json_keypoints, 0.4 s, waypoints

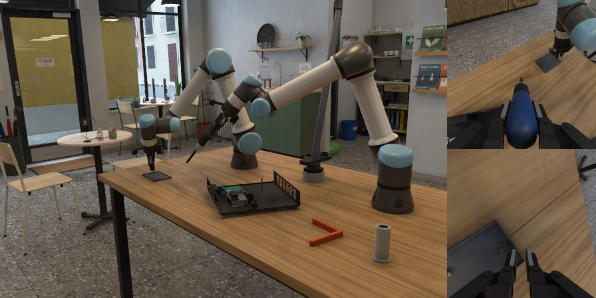R 494 -651 46, -22 -35 -91, -49 -76 42, 13. L 407 -235 268, 44 -50 -75, -63 -76 13, 32. Camera 1423 1109 567, -61 -76 -22, -78 63 -3
{"right": {"points": [521.2, -608.4, 155.0, 502.4, -637.8, 39.0, 486.0, -663.2, 52.9]}, "left": {"points": [353.9, -175.7, 357.9, 389.9, -255.3, 271.6, 423.1, -215.5, 264.6]}}

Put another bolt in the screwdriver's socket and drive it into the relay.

{"right": {"points": [521.2, -608.6, 155.1, 502.4, -638.0, 39.1, 486.0, -663.3, 53.0]}, "left": {"points": [356.0, -187.0, 346.8, 403.3, -257.2, 261.2, 416.2, -242.2, 258.3]}}
